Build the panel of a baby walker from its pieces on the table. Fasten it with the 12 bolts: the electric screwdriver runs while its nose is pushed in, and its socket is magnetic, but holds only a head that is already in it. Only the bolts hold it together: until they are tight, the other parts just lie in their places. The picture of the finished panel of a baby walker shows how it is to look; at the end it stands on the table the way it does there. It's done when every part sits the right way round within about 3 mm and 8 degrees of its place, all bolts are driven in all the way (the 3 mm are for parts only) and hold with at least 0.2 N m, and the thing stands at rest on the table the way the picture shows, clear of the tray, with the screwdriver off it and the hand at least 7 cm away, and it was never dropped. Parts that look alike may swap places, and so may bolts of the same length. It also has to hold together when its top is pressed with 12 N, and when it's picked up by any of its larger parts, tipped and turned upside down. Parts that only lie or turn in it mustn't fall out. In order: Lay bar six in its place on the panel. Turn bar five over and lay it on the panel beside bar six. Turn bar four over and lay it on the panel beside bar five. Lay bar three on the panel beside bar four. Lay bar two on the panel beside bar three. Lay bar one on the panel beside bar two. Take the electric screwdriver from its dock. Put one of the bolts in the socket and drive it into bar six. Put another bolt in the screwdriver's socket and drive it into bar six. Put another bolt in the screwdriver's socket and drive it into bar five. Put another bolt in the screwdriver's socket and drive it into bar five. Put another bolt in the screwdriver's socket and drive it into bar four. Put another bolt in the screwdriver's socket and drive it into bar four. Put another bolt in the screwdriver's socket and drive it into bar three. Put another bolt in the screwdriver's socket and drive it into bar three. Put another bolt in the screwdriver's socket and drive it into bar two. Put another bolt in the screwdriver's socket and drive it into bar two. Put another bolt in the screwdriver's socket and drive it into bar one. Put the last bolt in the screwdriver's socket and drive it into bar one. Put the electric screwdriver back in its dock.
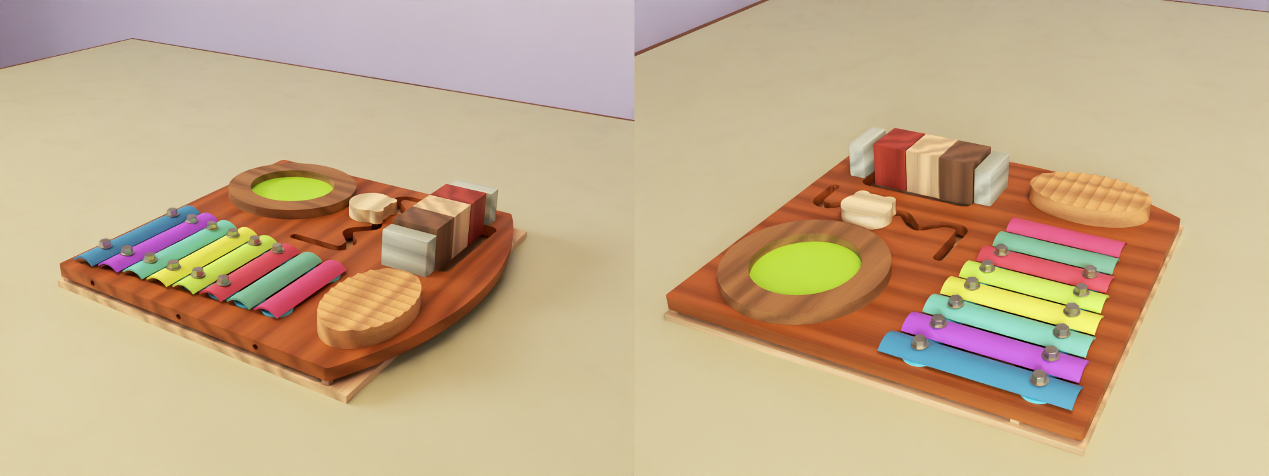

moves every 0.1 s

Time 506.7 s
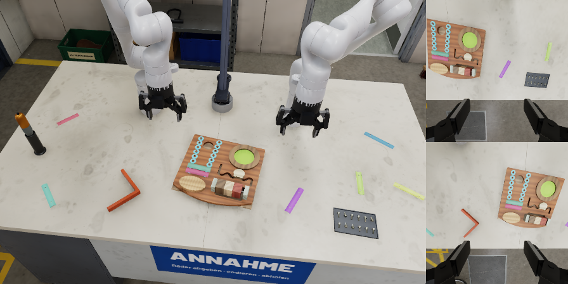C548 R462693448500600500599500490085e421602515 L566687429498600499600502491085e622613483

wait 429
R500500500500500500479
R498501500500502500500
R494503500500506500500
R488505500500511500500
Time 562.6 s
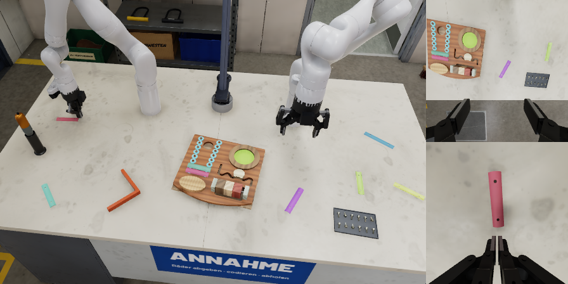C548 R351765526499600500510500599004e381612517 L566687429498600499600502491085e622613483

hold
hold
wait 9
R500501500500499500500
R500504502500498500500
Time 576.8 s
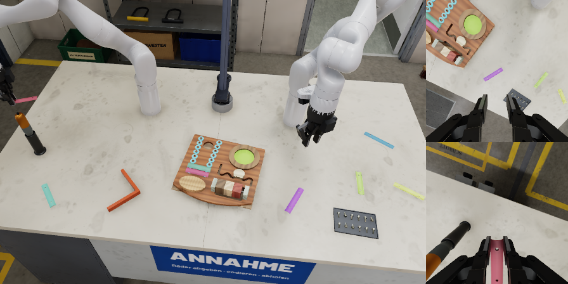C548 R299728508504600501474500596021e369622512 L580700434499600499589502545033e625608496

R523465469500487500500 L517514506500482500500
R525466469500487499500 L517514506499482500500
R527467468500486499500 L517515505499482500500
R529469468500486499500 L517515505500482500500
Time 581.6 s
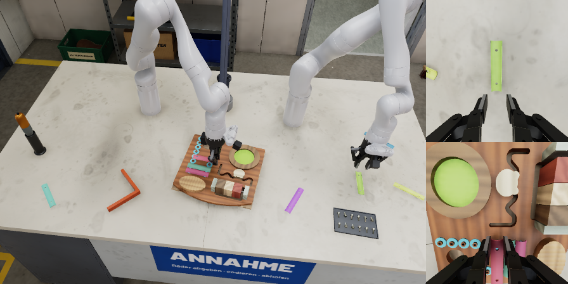C548 R504759460503600499473499404021e459620489 L646760455502600501401502515033e636614495

hold
hold
hold
hold
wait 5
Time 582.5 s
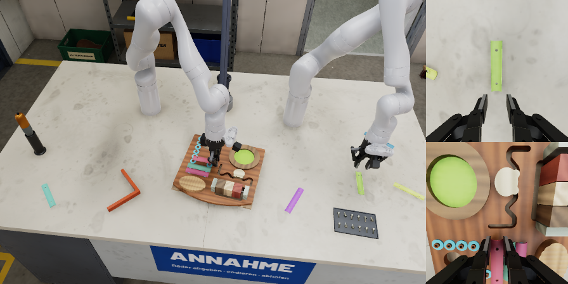C548 R503761459503600498472499404021e460621488 L646760455502600501401502515033e636614495

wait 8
R500501500
R499505500
R499509500499500500500
R499509500
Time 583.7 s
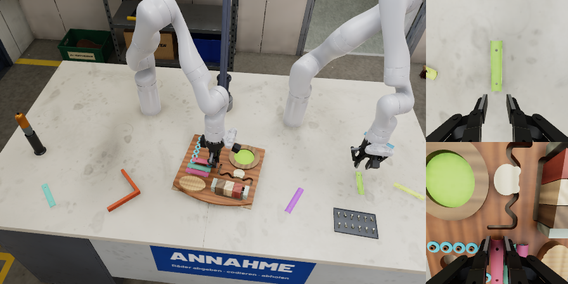C548 R503763459503600498472499404021e460621488 L646760455502600501401502515033e636614495

R500507500
R500505500
R501504500500500500515
R501502500500500500505
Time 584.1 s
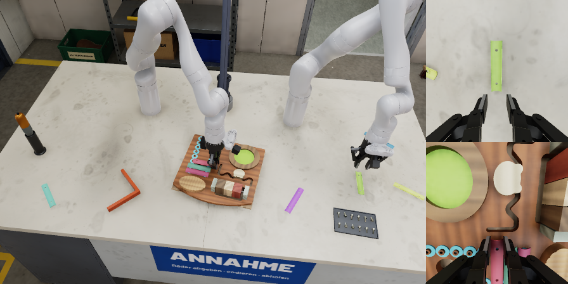C548 R503766459503600497472498404021e462622487 L646760455502600501401502515033e636614495

R500501500
hold
hold
hold
R501500499
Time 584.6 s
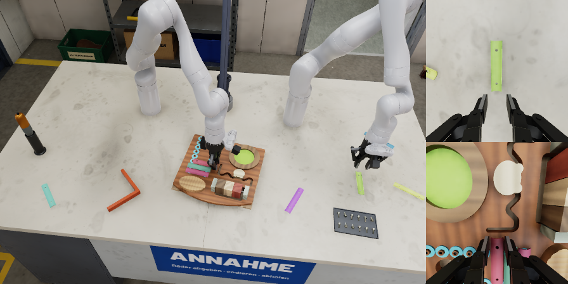C548 R503766459503600498472498404026e462623487 L646760455502600501401502515033e636614495

R506499498
R510499497
R512499498
R510500497
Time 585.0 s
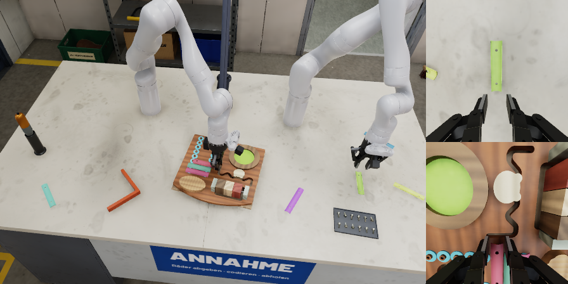C548 R507765458503600498472498404026e463624486 L646760455502600501401502515033e636614495

R506500498
hold
hold
R500500500500500500483
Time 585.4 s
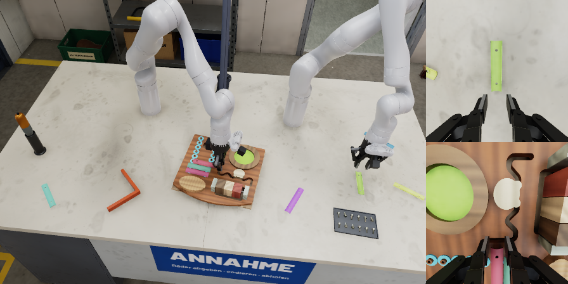C548 R508765458503600498472498404026e464624486 L646760455502600501401502515033e636614495

hold
hold
hold
R499500500
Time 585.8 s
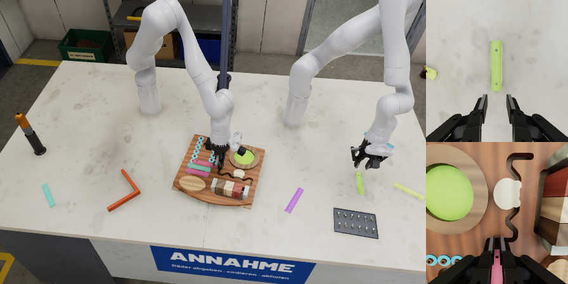C548 R508765458503600498472498404008e464624486 L646760455502600501401502515033e636614495

R496500501
R493499502
R492499502
R491500503
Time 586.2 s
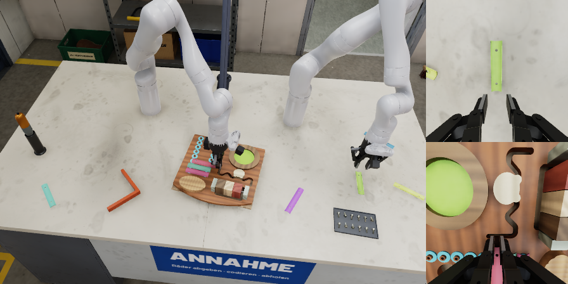C548 R506765458503600498472498404008e463623486 L646760455502600501401502515033e636614495

R492500502
R495500501
R497500501
R498500501500500500500
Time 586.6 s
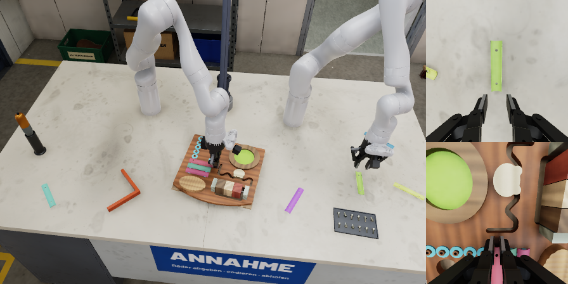C548 R503765459503600498472498404008e462623487 L646760455502600501401502515033e636614495

hold
R500499500500500500532
R502497500
R503492499
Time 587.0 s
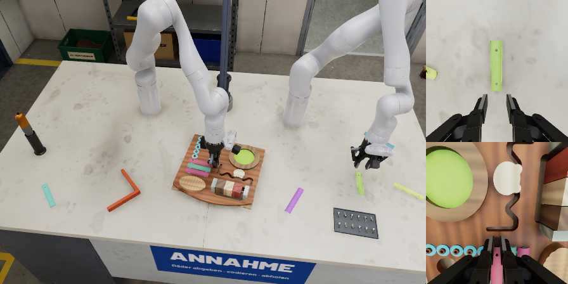C548 R503765459503600498472498404020e461622487 L646760455502600501401502515033e636614495

R503486499
R501484499
R501486500
R500491500
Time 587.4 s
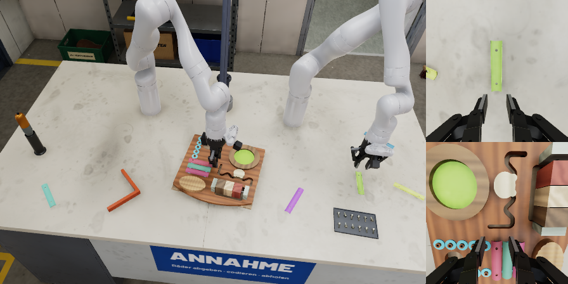C548 R504759459503600497472498404040e459620490 L646760455502600501401502515033e636614495

R500496500
hold
hold
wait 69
L500501500
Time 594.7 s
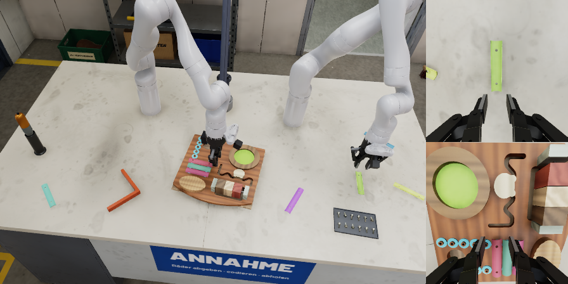C548 R504758459503600498472498404040e459619490 L646760455502600501401502515033e636614495

L500505499
L500510499
L500516500
L500519500
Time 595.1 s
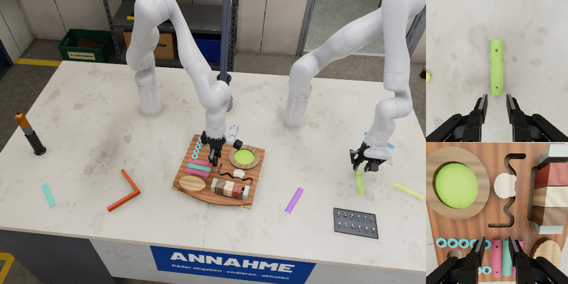C548 R504758459503600498472498404040e459619490 L646765455502600501401502515033e638616492

L500515500
L500509499
L500506500
L500505501
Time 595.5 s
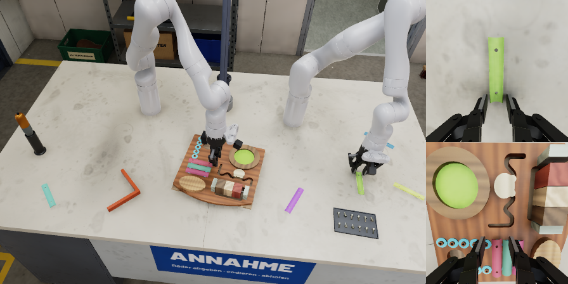C548 R504758459503600497472498404040e459619490 L646769455502600501401502515033e640619488

hold
hold
L500500500500500500486
hold
hold
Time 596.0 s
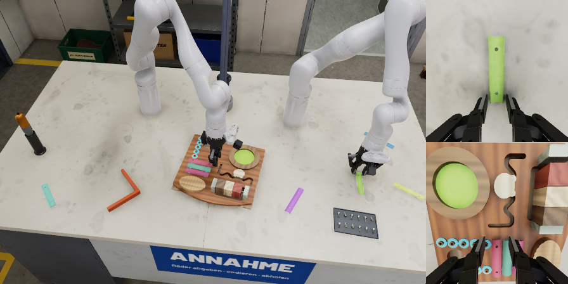C548 R504758459503600498472498404040e459619490 L646770455502600501401502515032e640619488

hold
hold
hold
L500499500500500500496
L500495500
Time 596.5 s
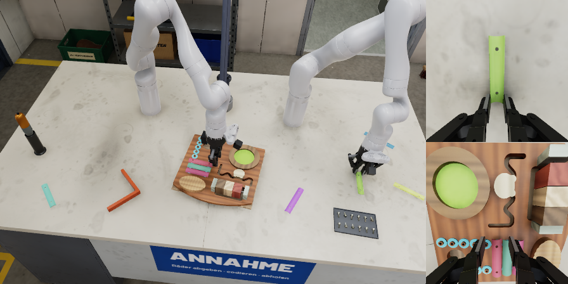C548 R504758459503600498472498404040e459619490 L646769455502600501401502515021e640619488

L500489499
L500482499
L500479500
L500481500
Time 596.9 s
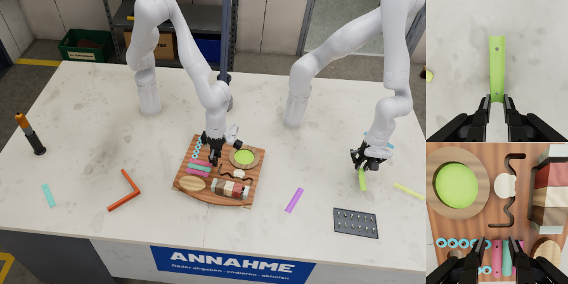C548 R504758459503600498472498404040e459619490 L646762455502600501401502515021e637615493

L500487500
hold
hold
hold
L500500500
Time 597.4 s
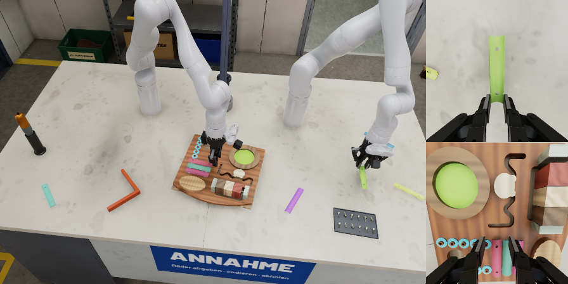C548 R504758459503600498472498404040e459619490 L646760455502600501401502515021e636614495

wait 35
R500499500500500500493
R500495500 L500495500
R500489500 L499489500
R501479498499501499500 L494484503502502503500
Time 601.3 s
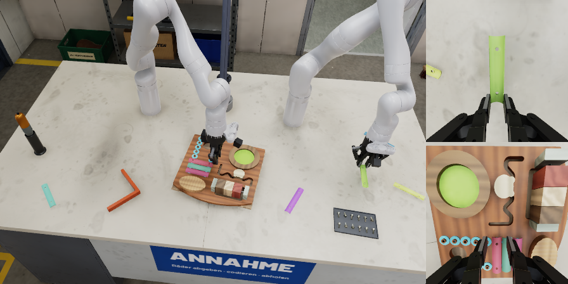C548 R504754459503600497472498404033e458618491 L646756455502600501401502515021e635612497

R503472495498501498500 L486484509506506507500
R508472489494503495500 L481487511508509511500e513504508
R514480483490505492500 L477492512509510513500
R518487479488506490500 L476496512509510514500
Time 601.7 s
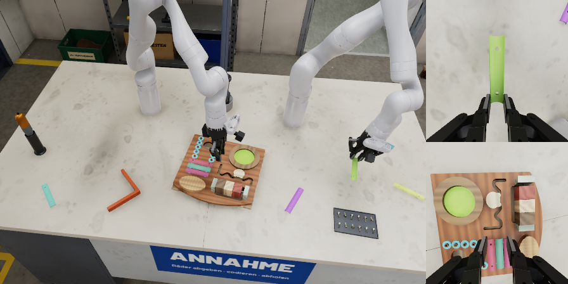C548 R509744453511598486466491406033e454613498 L638752459488598513405485527021e638613500

R519490479488506489500 L475497511508510515500
R519491479488505487500 L475497511507509516500
R521491481489504486500 L474497511506509517500
R521491483490503485500 L474497510505509517500
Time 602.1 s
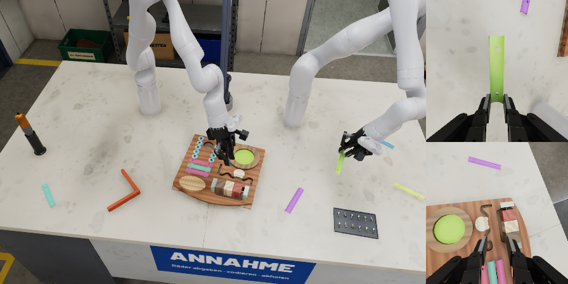C548 R517741445528591470457484411033e453610502 L627750464469592524416462538021e646618498

R522490486491503484500 L474497509504509517500
R521490488492502483500 L475496508503508517500
R522490490493501482500 L474496508502507518500e527523497
R522491492494500482500 L474497506501507518500
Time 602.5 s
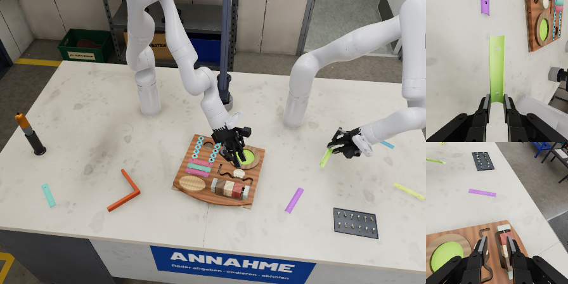C548 R527737440548578460451486414033e451610501 L616749467451581532433441545021e656626496

R522491495496500482500 L475497505500507518500
R521491498497499482500 L475496504499506518500
R521492500498498481500 L475495504498505518500
R520491501500497481500 L476496502497504519500
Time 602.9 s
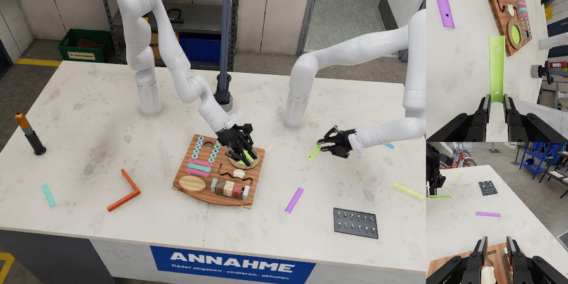C548 R536733439567562458450495413033e447614492 L605747468435567535454428552021e666637495

R519492503502496481500 L476496502497503519500
R518491505502496481500 L478496501496502518500
R517492508503495482500 L477495500495502518500
R516491509504495482500 L478495499494501518500
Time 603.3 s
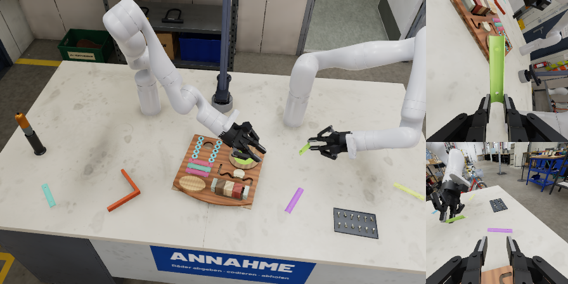C548 R544728442582544465456511411033e438623478 L596745469420550534476422558021e676649495

R514492510505495482500 L479495498494500518500
R513492511506494482500 L480496497493499518500
R511492510507493483500 L481496496492498517500
R510492510507493483500 L482495495491497516500
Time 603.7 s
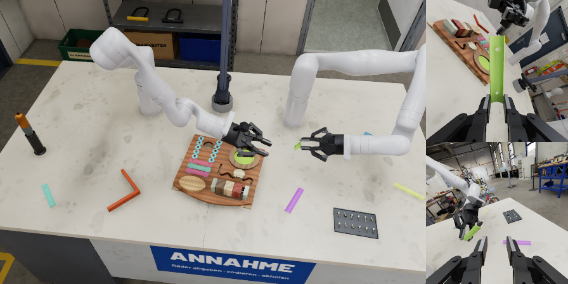C548 R549725446593526475468528410033e428638463 L588743467410532528495426567021e684665497

R508493511508494484500 L482495494491496516500
R507493512509494484500 L483495493490496516500
R507492511509493484500 L484495492489495515500e515545515
R512494509508493486500 L485495492489494514500
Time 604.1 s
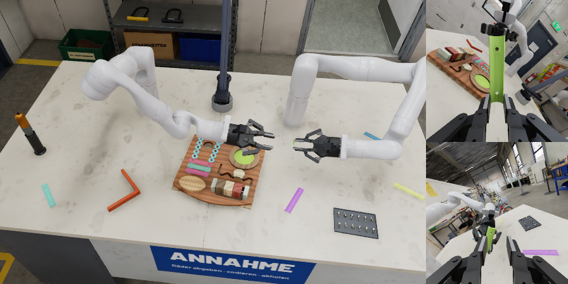C548 R553721451599507485484545412033e419657452 L580741464403515519506437577021e691683502

R520495506506495489500 L485496492489493513500
R523497504504497493500 L488496493491493511500
R520499502 L491497495493494508500
R511500498 L496498497495496504500
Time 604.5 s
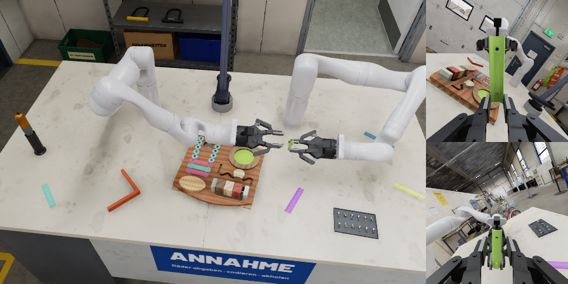C548 R561720452599499489491550414033e422668447 L576740462400502509507448585021e694698508

hold
R500500499500500500500 L500500500
hold
R500500500
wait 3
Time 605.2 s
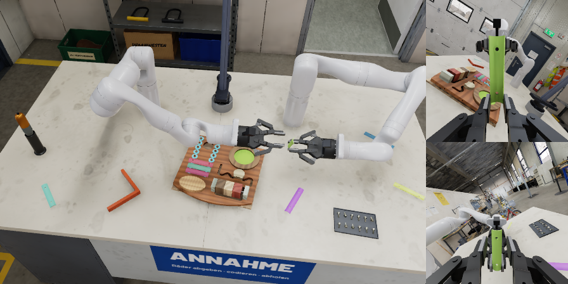C548 R561720452599499489491550414033e423668447 L576740462400502509506449586021e695700509

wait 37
R501500500
R506500500500501501500
R511500500500502501500
R516500500500503501500
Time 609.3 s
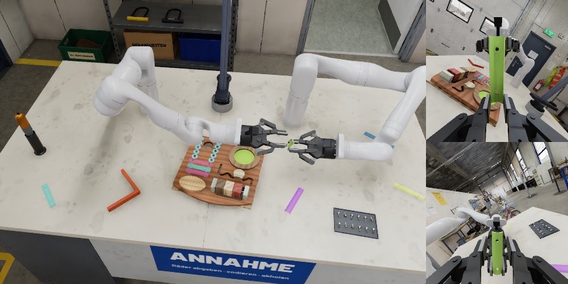C548 R565720452599500488489550414033e426667447 L576740462400502509506449586021e695700509

R516501498500504502500
R515500499
R511499499
R506500499
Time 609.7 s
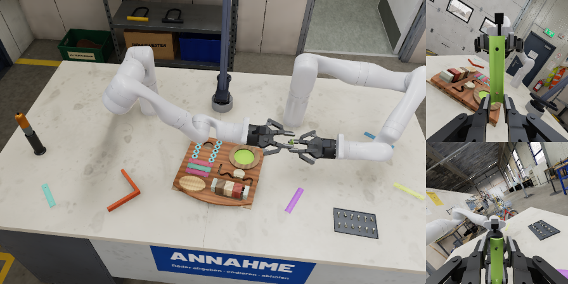C548 R570720451599502485486550415033e433666448 L576740462400502509506449586021e695700509

hold
hold
R500500500500500500485
hold
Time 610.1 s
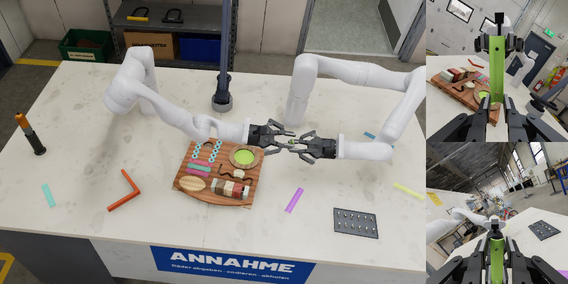C548 R570720452599502485486550415022e433666448 L576740462400502509506449586021e695700509

hold
hold
L500500500500500500514
R500500500500500500496 L500500500500500500512
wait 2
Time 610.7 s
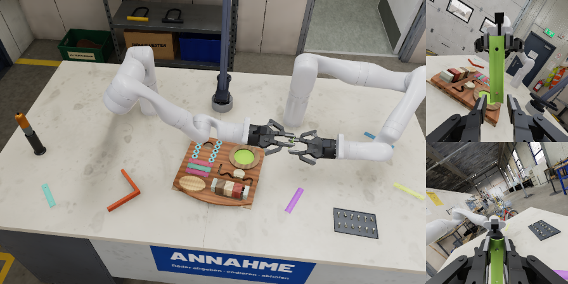C548 R570720451599502485486550415021e433666448 L576740462400502509506449586035e695700509

L501500500
L507500499
L515500498
R498502501499499504500 L525500497501499500500
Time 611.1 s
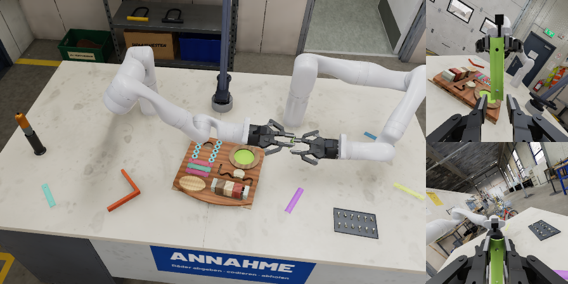C548 R570720451599502485486550415021e433666448 L579740461400502508506449586033e695699510

R496504502498499508500 L532501496502498499500
R494506503497498513500 L534503494505495497500
R493509505497498517500 L531505494509491494500
R490510505496498518500 L528506494511489492500
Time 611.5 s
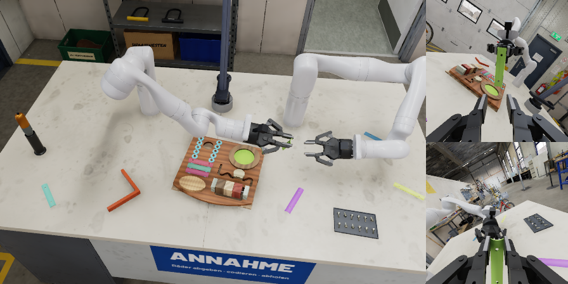C548 R568723453598518487480544412021e433653453 L592741459400507501497443582033e696693518

R488510505496497518500 L525505494511488492500
R486510503496497519500 L523506494511488492500
R484509502496497519500 L524506494512487491500
R483509502495497519500 L524506493512487491500
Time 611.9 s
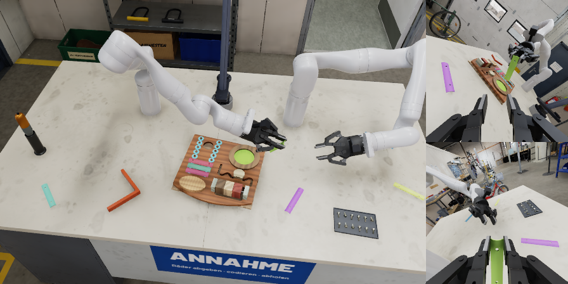C548 R562728455590542489474532409021e433638463 L603743457403520486476431569033e694679527

R481510501495498519500 L524506494511488491500
R481511502496498518500 L524506494511488492500
R479511502497498518500 L525505494511488492500
R477511501497498519500 L524506494511488491500
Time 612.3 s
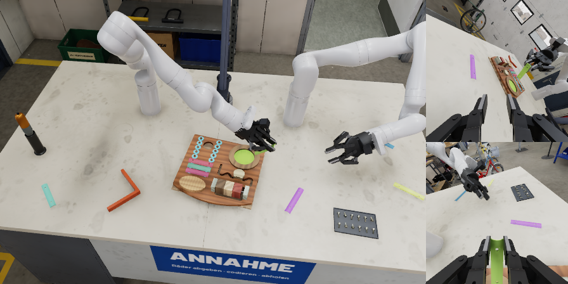C548 R554732455577563488470519406021e433629471 L613746454410534473457425550033e690666532

R475510500497498519500 L523506493511487491500
R474511501497498519500 L524505494512487491500
R472512501497498519500 L525505495512488492500
R471512502499498519500e505496505 L525505494511488492500
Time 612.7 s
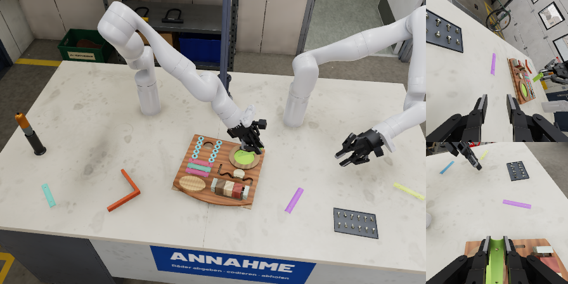C548 R544736455560579487470507405021e434625475 L622748452419549466442425531033e684652533

R469513502499499519500 L524506493511488491500
R467513503499499519500 L524505494511488491500
R465515506501499519500 L524506495511488491500
R464516506502499519500 L525506495512487491500
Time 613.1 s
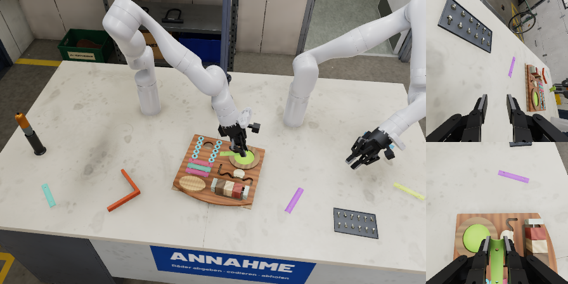C548 R528743456534593487471497404021e437623478 L634751450434565462428430504033e676640530

R462518508503500519500e511505496 L524505495512488491500
R460521514506500518500 L524505495511488491500
R461522518508500516500 L525506495511488491500
R470526517507500512500 L524506495512488491500
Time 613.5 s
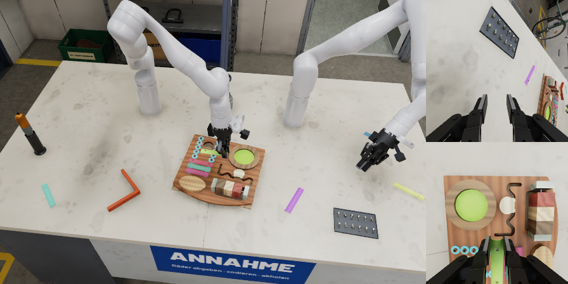C548 R511750461510599494472497404021e440625476 L644753448450579464422441479033e667630523

R480527514506500508500 L525505495512488491500
R490525508 L525505495511488491500
R497518503 L525505496511488491500
R500509501 L524506496512488491500
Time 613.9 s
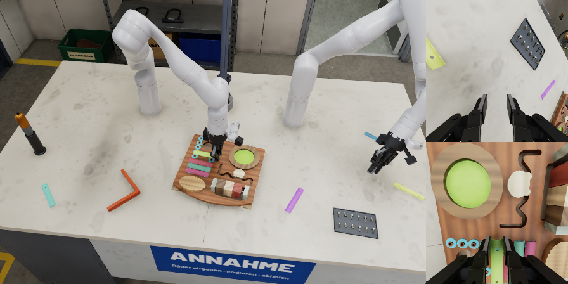C548 R505760465502600499472500404021e444630472 L655755446466589470422456457033e658623513

L524506496512488491500
L524505495512488491500
R500500500 L524505496512488491500
L524505495512488491500
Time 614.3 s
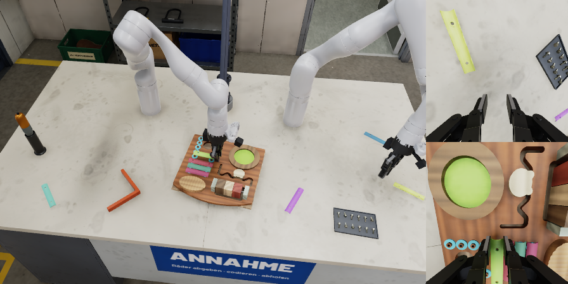C548 R505761465502600499472500404021e444630472 L665757444482597481427474437033e649620499

L524506496512488491500
L524505495512488491500
L523506497512488491500
L518505497510491493500
